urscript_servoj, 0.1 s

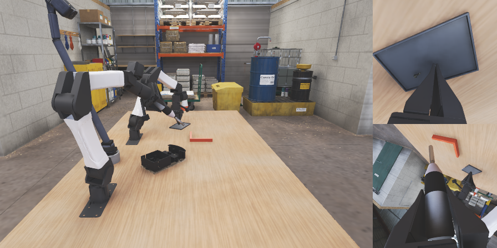R joints 68 -17 109 29 108 -33, 264 13 256, 58 64 -50, -77 23 -60, 36. L joints -49 24 97 59 92 71, 321 540 25, -3 1 -100, -87 -50 2, 2. Camera 368 -1014 498, 0 96 -30, 100 -1 -1
servoj([1.1945, -0.2963, 1.9092, 0.5098, 1.8781, -0.5804]) # right
rq_move(132) # right
servoj([-0.8485, 0.4209, 1.6966, 1.0317, 1.5986, 1.2403]) # left
rq_move(249) # left

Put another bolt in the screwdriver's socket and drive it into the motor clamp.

rq_move(166) # right
servoj([-0.8550, 0.4047, 1.7205, 1.0260, 1.6005, 1.4040]) # left
rq_move(255) # left
